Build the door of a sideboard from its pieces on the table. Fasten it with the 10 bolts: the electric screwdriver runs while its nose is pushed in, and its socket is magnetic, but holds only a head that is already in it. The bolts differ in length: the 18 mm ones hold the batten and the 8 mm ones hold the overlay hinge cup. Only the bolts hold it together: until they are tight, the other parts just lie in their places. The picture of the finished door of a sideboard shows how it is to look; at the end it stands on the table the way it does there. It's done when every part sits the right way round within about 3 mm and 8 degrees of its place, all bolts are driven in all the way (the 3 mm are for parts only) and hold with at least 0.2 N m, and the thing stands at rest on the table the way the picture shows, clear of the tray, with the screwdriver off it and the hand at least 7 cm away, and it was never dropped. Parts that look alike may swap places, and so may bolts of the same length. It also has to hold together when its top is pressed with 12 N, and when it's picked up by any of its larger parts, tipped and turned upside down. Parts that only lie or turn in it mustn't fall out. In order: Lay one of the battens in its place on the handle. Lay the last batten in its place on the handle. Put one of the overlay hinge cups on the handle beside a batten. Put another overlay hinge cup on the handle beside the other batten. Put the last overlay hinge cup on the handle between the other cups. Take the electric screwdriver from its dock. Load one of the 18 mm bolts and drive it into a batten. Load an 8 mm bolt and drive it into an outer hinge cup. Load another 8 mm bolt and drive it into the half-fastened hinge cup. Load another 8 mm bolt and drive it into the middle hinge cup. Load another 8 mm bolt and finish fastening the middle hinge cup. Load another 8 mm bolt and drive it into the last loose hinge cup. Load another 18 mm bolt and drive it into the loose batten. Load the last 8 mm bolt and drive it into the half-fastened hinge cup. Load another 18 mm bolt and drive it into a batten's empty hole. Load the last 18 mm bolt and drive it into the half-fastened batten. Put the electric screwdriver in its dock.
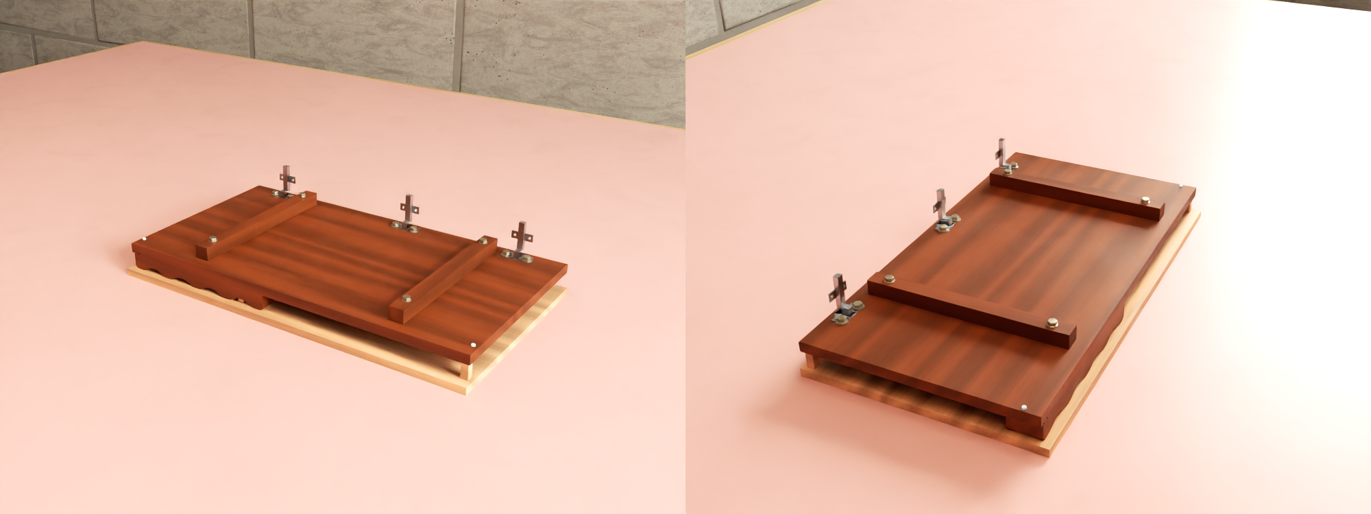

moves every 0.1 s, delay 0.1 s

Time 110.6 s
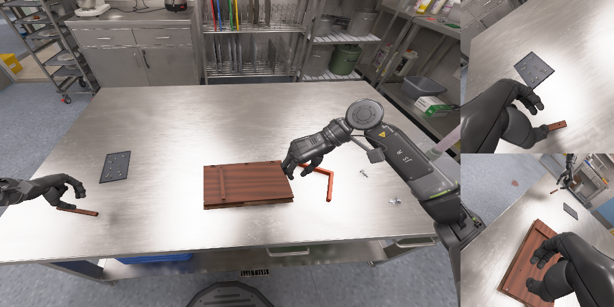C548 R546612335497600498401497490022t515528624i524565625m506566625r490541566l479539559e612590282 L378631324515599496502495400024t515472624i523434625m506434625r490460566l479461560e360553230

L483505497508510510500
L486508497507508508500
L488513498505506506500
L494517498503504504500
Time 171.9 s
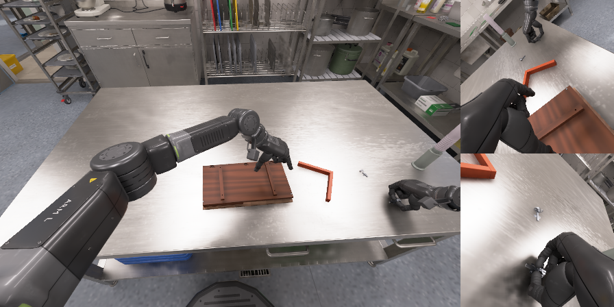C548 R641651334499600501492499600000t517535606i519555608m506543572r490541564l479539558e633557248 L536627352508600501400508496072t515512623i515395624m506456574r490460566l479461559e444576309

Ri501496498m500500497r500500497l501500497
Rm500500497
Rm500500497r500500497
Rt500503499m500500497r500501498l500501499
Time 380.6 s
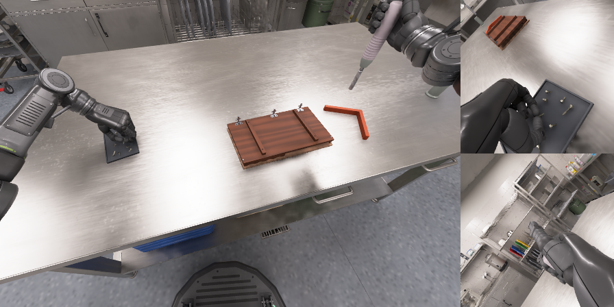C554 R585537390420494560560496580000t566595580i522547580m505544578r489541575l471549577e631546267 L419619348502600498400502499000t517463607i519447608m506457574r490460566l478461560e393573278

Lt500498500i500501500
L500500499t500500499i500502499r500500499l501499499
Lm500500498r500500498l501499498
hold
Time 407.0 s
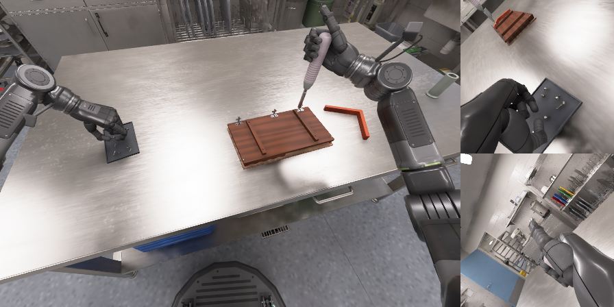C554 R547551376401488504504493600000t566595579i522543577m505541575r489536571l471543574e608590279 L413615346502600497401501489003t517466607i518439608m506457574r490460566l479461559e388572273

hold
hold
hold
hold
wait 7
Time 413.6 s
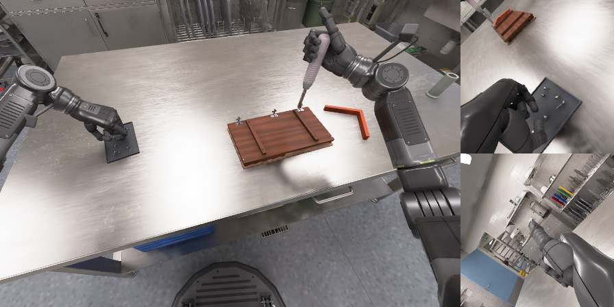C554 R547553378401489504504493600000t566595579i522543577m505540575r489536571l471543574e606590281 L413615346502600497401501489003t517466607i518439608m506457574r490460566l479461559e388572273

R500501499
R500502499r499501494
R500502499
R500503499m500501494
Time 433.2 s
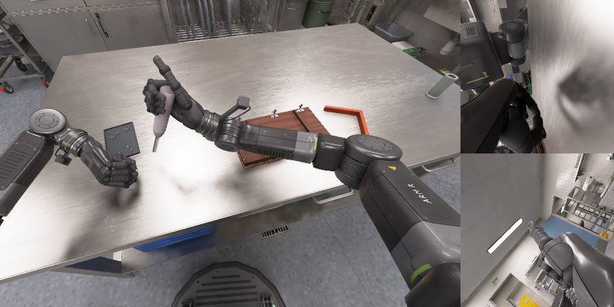C554 R459556326430453446454472584000t567595580i522540575m505538573r489533568l472542573e574579304 L440612314579556525469503595000t518461606i519448608m506456567r490458560l479460554e384588254

R502497490504493501500
R502497487505490501500
R503497483507488502500
R503497479509485502500
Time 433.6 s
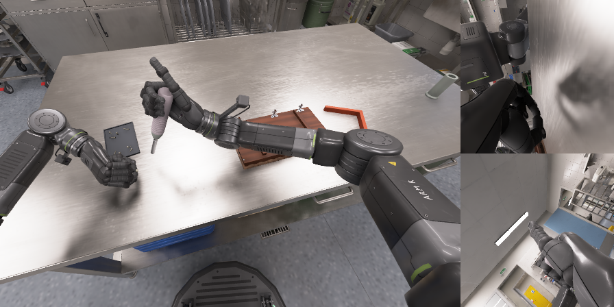C554 R459556322436456437446467578000t567595580i522540575m505538573r489533568l472542573e573576305 L440612314579556525469503595000t518461606i519448608m506456567r490458560l479460554e384588254

R503497478510483502500 Lt499498499
R503497478511483502500
R503500479510484503500
R503501480509485503500 Lt500498499
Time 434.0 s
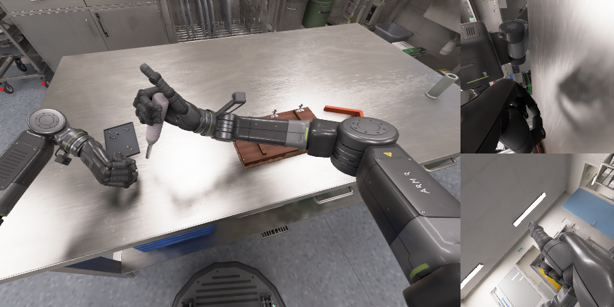C554 R461556313453463420433457560000t567595580i522540575m505538573r489533568l472542573e568571308 L440612314579556525469503595000t517461606i519448608m506456567r490458560l479460554e384588254

R501503483508487502500m500502493
R500504485507489501500
R500504487506491501500
R500503489505492501500
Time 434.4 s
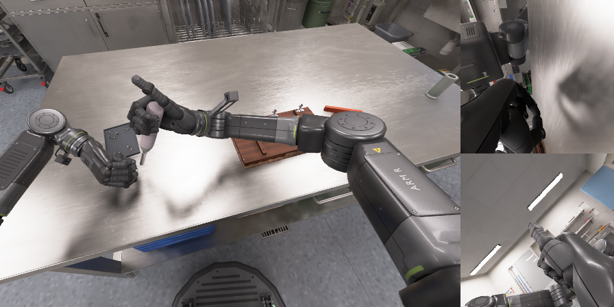C554 R462558306468470410425450543000t567595580i522540575m505538572r489533568l472542573e562568309 L440612314579556525469503595000t517461606i519448608m506456567r490458560l479460554e384588253

R500501492504494501500
R500501495503496501500
R501499497
hold
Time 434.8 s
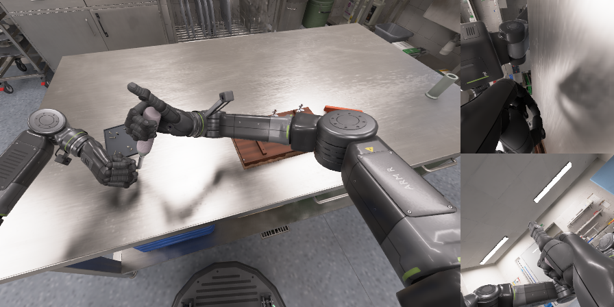C554 R462559304475473407422448536000t567595580i522540575m505537572r489533568l472542573e558568309 L440612314579556525469503595000t517461606i519448608m506456567r490458560l479460554e384588254

hold
hold
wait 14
Lt501498499
hold
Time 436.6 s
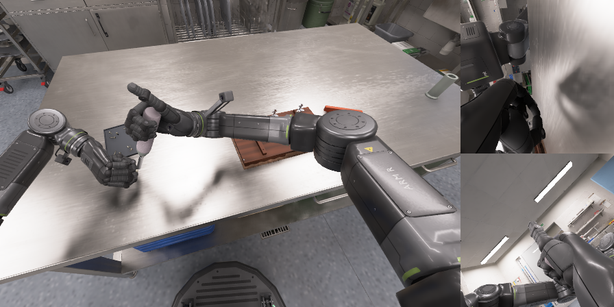C554 R462559304475473407422448536000t567595580i522540575m505537572r489533568l472542573e558568309 L440612314579556525469503595000t517461606i519448608m506456567r490458560l479460554e384588254

hold
R501499498
R499500497
R497501495
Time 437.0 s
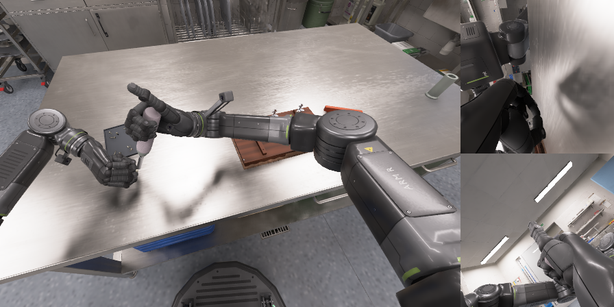C554 R462559304475473407422448536000t567595580i522540575m505537572r489533568l472542573e558568309 L440612314579556525469503595000t518461606i519448608m506456567r490458560l479460554e384588254

R497502496
R498502497 L501498499
R499502499
R500501498
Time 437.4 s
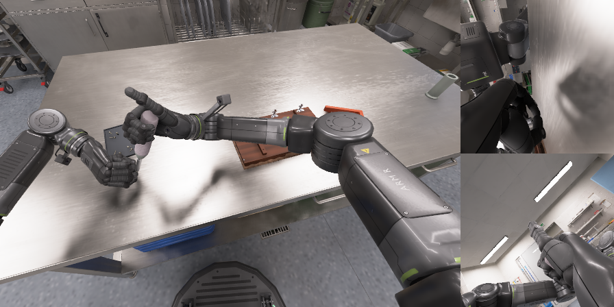C555 R461564301473473407423448537000t567595580i522540575m505537572r489533568l472542573e558572305 L441616312579556523470503595000t518461606i519448608m506456567r490458560l479460554e384591253

R500501498
hold
R500499499 Lt500498499
R500499500501500501500
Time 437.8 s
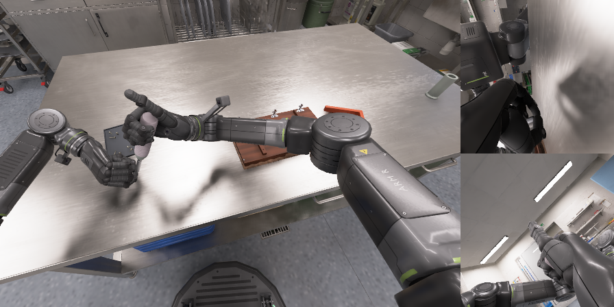C554 R460562303475473407422448536000t567595580i522540575m505537572r489533568l472542573e556569309 L440612314579556525469503595000t518461606i519448608m506456567r490458560l479460554e384588254

hold
R500498500
hold
R500498500
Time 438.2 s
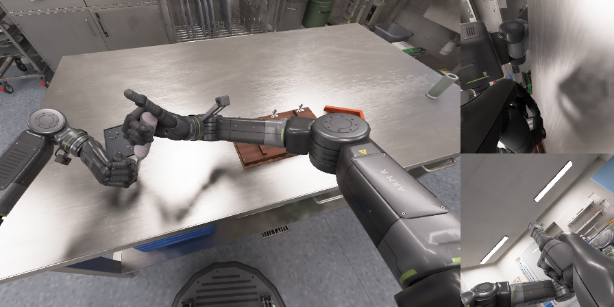C554 R459562303475473407422448536000t567595580i522540575m505537572r489533568l472542573e556569309 L440612314579556525469503595000t518461606i519449608m506456567r490458560l479460554e384588254

R499498501501500500500
R498497502500499500500
R498496504499499499500
R497496505498499498500r499502494
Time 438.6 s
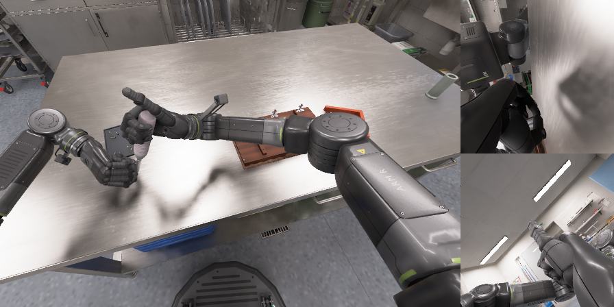C554 R459561304476472407421449536000t567595580i522541575m505537572r489533568l472542573e555569309 L440612314579556525469503595000t518462606i519449608m506456567r490458560l479460554e384588254

R497496505498499498500
R496496505498498498500
R497497503499498498500r500502494 Lt499498499
R498497502499499499500 Li501502498
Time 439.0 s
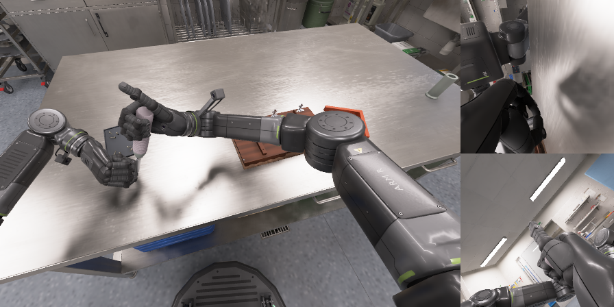C554 R457560306476469408419454536000t567595580i522540575m505537572r489533567l472542573e553568309 L440612314579556525469503595000t518462606i519449608m506456567r490458560l479460554e384588254

R500497501
R501497500
R502496499
R502495499
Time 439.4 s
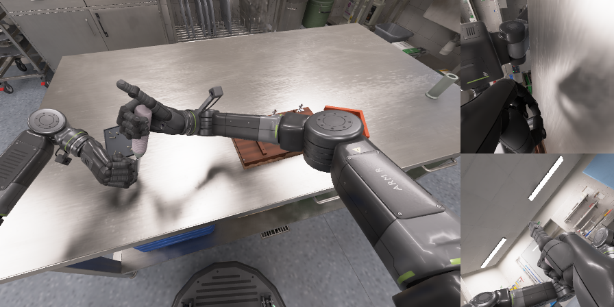C554 R456560307476468408418456536000t567595580i522540575m505537572r489532567l472542573e552568309 L440612314579556525469503595000t518462606i520449608m506456567r490458560l479460554e384588254

R503493500
R504492500
R505491502
R507490505 Lt501497499
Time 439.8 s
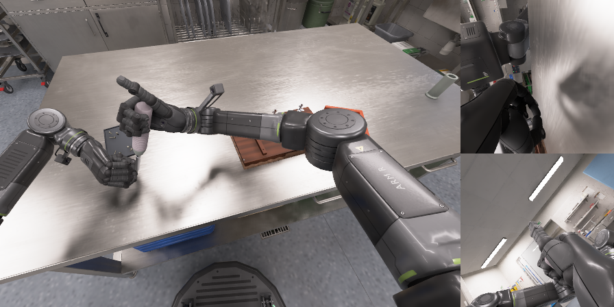C555 R458561306475468409419456538000t567595580i522540575m505537572r489532567l472542573e554570306 L441616312579556523470503595000t517461606i520450607m506456567r490458560l479460554e384591253

R510491509
R513494513 L501499499
R516500515502500501500
R517504515504501503500
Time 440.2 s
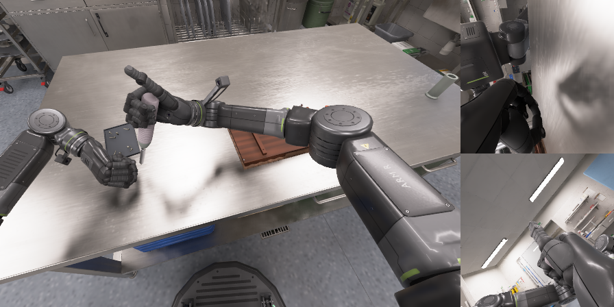C555 R462559310475469408419455538000t567595580i522540575m505537572r489532567l472542573e556569306 L441616312579556523470503595000t518460606i520449607m506456567r490458560l479460554e384591253

R518507513505502504500
R516507511505502505500
R513506507504502504500
R508504504503501503500
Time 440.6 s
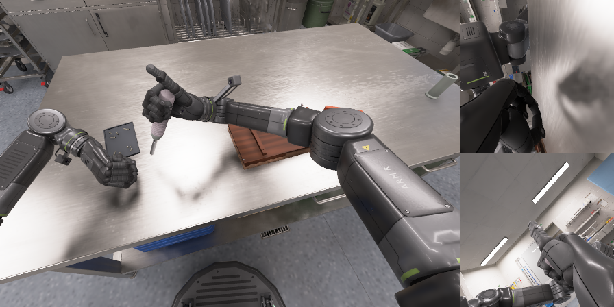C554 R467559317475473407422449536000t567595580i522540575m505537572r489532567l472542573e556567309 L440612313579556525469503595000t518460606i520449607m506456567r490458560l479460554e384588253

R505501501
hold
hold
hold
hold
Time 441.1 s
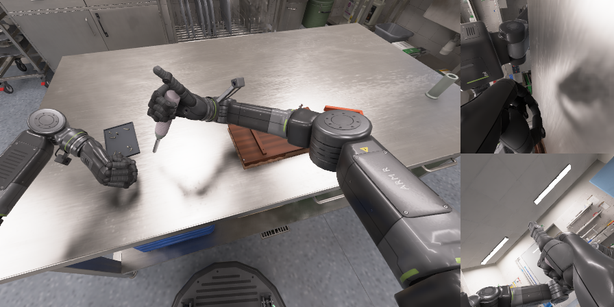C554 R468560318475473407422448536000t567595580i522540575m505537572r489532567l472542573e556568309 L440612313579556525469503595000t518460606i520449607m506456567r490458560l479460554e384588253

hold
hold
hold
hold
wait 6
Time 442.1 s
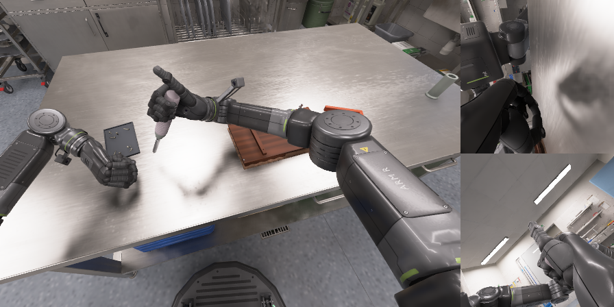C554 R468560318475473407422448535000t567595580i522540575m505537572r489532567l472542573e556568309 L440612313579556525469503595000t518460606i520449607m506456567r490458560l479460554e384588253

hold
hold
hold
hold
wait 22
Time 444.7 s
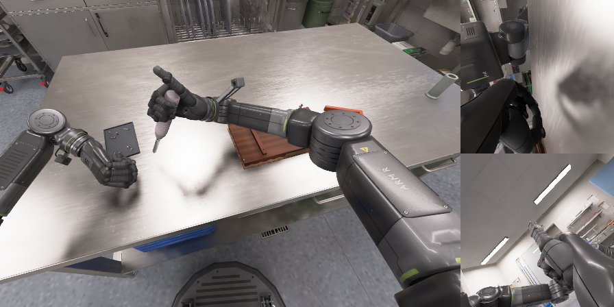C554 R468560318475473407422448536000t567595580i522540575m505537572r489532567l472542573e556568309 L440612313579556525469503595000t518460606i520449607m506456567r490458560l479460554e384588253

hold
hold
hold
hold
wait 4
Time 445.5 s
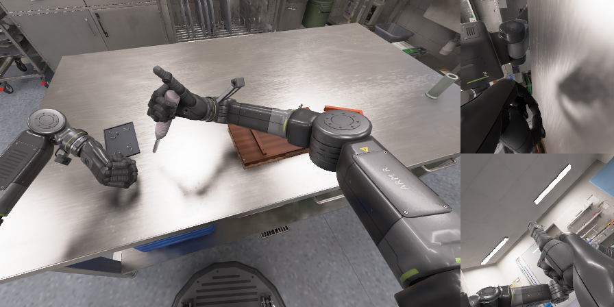C554 R468560318475473407422448536000t567595580i522540575m505537572r489532567l472542573e556568309 L440612313579556525469503595000t518460606i520449607m506456567r490458560l479460554e384588253

hold
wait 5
R501497499
R501492498 L500497500499498500500t500500499i499499500m500500502r500501501l500500501
R501485499501501500500 L498495502498495501500t500504500i499494501m500501505r500500502l500500502
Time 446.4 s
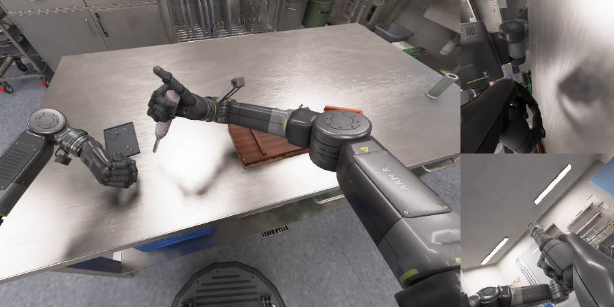C554 R468560318475473407422448536000t567595580i522540575m505537572r489532567l472542573e556568309 L440612313579556525468503595000t518460606i520449607m506456567r490458560l479460554e384588253

R504479505500504499500 L496493504496493501500t500506501i499491501m500500502r499499503
R507476512499507498500 L495491505495491501500i499492501m500500502r499499503l500500502
R512477522498512496500 L493488507493487501500m500500502r500500502l500500502
R516479528497515494500 L492487509491485501500m500501503
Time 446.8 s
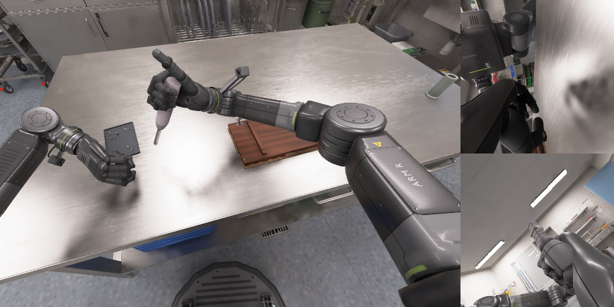C555 R470556320467473409424450542000t567595580i522540575m505537572r489532567l472542573e561568306 L440613314576559528460508592002t518465606i519441608m506456571r490458563l478460557e383590253

R520483533496518493500 L490486510490483501500m500500502r500501501l500500502
R523484533496518493500 L489486512490483501500m500500502r500501501
R526486534496519493500 L489487512490483502500
R528486534497519493500 L490488512490483502500r500501501l501501501
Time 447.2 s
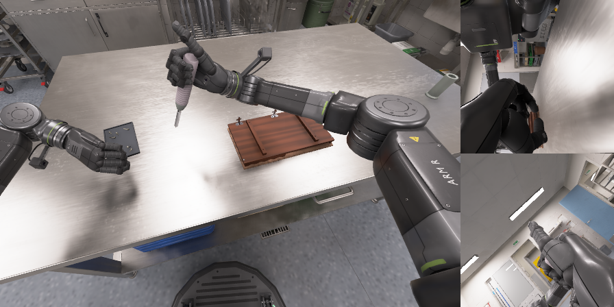C554 R476547335446472420431460561000t567595580i522540575m505537572r489532567l472542573e573559310 L434605321567564537440518578003t518466607i518440608m506457574r490459565l478460559e381584251

R531488535496519493500 L490488511489482502500
R532490533496519494500e532486491 L490489511490482501500
R535492532496519494500m500502493 L489490512490482501500r500500501
R537494531497519494500 L489491512490483501500e494490497
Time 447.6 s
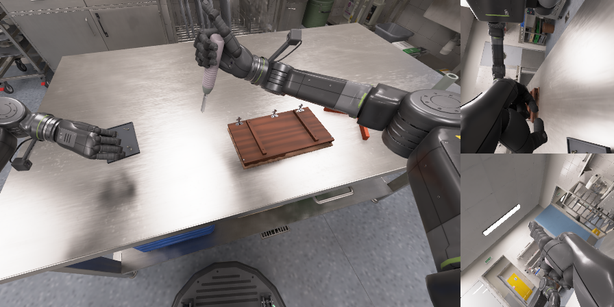C554 R486543350425473439446470579000t567595580i522540575m505537572r489532567l472542573e586554307 L430601326556571542423527558003t518466607i518440608m506457574r490460566l479461560e379582250

R539494529497519494500 L489491511490483502500
R540495527497520494500 L490492511490483502500
R543496525497520494500 L490493511490482502500
R546497524497520495500 L490495511490482501500
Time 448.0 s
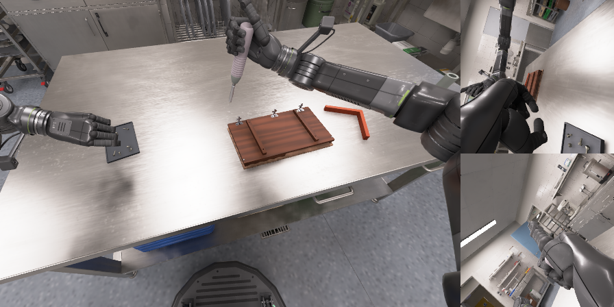C554 R503541364409478465470478593000t567595580i522540575m505537572r489532567l472542573e602550299 L425598332543579543410532531003t518466607i518440608m506457574r490460566l479461560e376577248

R549498523497519495500 L490496511490482501500
R549498522497519495500m500502493 L490496511490483501500
R551499519498520495500 L490496512490483502500
R552499517498520495500 L490498513490483502500
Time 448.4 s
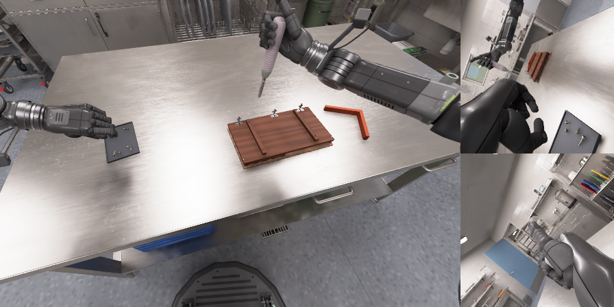C554 R519541373402482488491483598000t567595580i522540575m505537571r489532567l472542573e610550293 L421597337533585541406533507003t518466607i518440608m506457574r490460566l479461560e375575248

R554501514498520495500 L490499513490482502500
R551502512499518496500 L490499512490483501500
R546505509499517497500 L489499512490483502500
R540508508499515497500 L488500513490483502500
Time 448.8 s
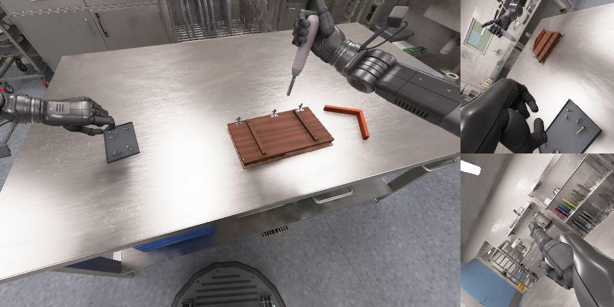C554 R539543380402488514516485598000t567595580i522540575m505537571r489532567l472542573e620551284 L416598342522591534407530480003t518466607i518440608m506457574r490460566l479461560e375573249

R529514505499511498500 L489501513490483502500
R520520503500507498500 L489502513490482501500
R509522500500504499500 L489503513490482501500
R503519499 L489504513490482502500e502493509
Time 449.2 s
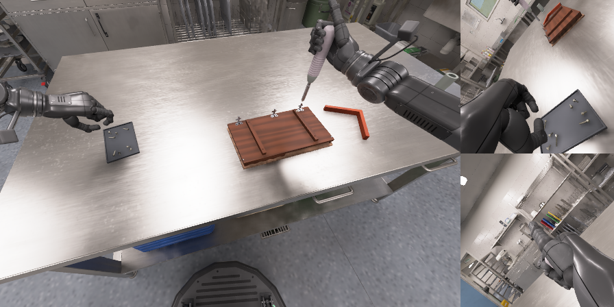C554 R550550383404490528529486595000t566595580i522540575m505537571r489532567l472542573e624558279 L411599348513596525414524455003t518466607i518440608m506457574r490460566l479461560e375572252

R499513499 L488505513490483502500
R499507499r500502494 L488506513491483502500
L489507512491483502500
R499500498499500499500 L490507512491484502500
